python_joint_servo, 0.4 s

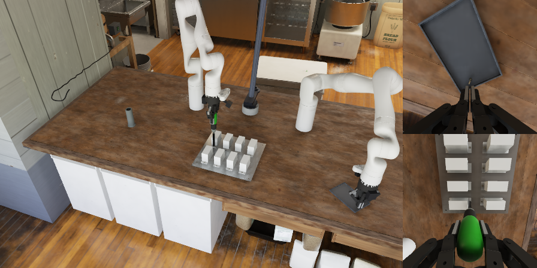R joints 17 23 -23 101 9 58 45, 403 -95 203, 0 1 -100, 100 -2 0, 34. L joints -51 64 -47 69 46 66 159, 581 632 45, 0 0 -100, -40 91 0, 2. Camera 1689 368 1190, -72 -30 -62, -36 93 -3
right.servo_j([0.300, 0.396, -0.399, 1.761, 0.164, 1.014, 0.789])
right.gripper.move(0.034)
left.servo_j([-0.885, 1.110, -0.820, 1.197, 0.796, 1.150, 2.772])
left.gripper.move(0.002)

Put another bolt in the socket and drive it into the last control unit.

right.servo_j([0.291, 0.393, -0.400, 1.772, 0.160, 1.004, 0.798])
right.gripper.move(0.025)
left.gripper.move(0.006)
